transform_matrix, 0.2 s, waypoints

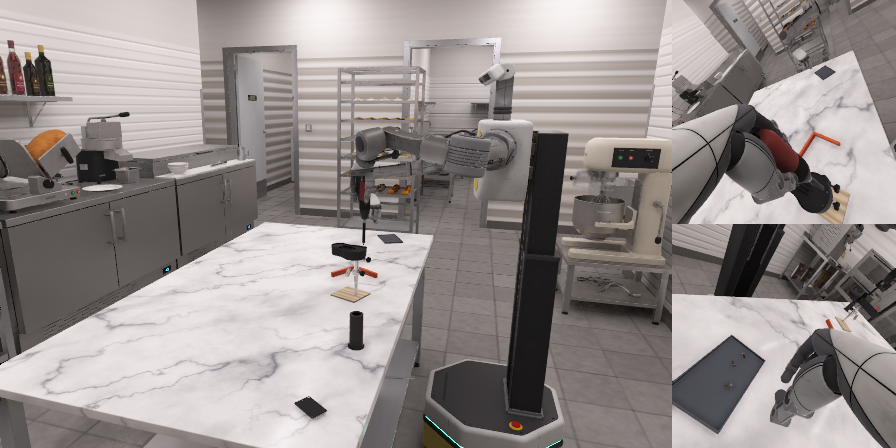R 602 -427 850, 1 2 -100, -49 87 1, 3, tips 17 37 122, 19 65 124, 7 47 80, -11 44 71. L 489 324 1119, -1 -4 -100, -50 87 -3, 28, tips 16 -32 133, 25 -77 135, 7 -75 135, -11 -72 131. Base. Camera 143 1842 1424, 27 -93 -24, -96 -28 0
right matrix: -0.873 -0.488 0.013 0.602 -0.488 0.873 0.015 -0.427 -0.019 0.007 -1.000 0.850; gripper: 0.003; thumb: 0.017 0.037 0.122; index: 0.019 0.065 0.124; middle: 0.007 0.047 0.080; ring: -0.011 0.044 0.071
left matrix: -0.868 -0.497 -0.007 0.489 -0.496 0.867 -0.043 0.324 0.027 -0.034 -0.999 1.119; gripper: 0.028; thumb: 0.016 -0.032 0.133; index: 0.025 -0.077 0.135; middle: 0.007 -0.075 0.135; ring: -0.011 -0.072 0.131
base: 0.000 0.000 0.000

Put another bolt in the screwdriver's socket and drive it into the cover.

right matrix: -0.711 -0.704 0.002 0.575 -0.704 0.711 -0.001 -0.447 -0.001 -0.002 -1.000 0.825; index: 0.018 0.065 0.124
left matrix: -0.868 -0.497 -0.007 0.488 -0.497 0.867 -0.044 0.324 0.027 -0.035 -0.999 1.121; gripper: 0.014; thumb: 0.011 -0.070 0.116; index: 0.022 -0.048 0.125; middle: 0.007 -0.063 0.130
base: 0.000 -0.001 0.000
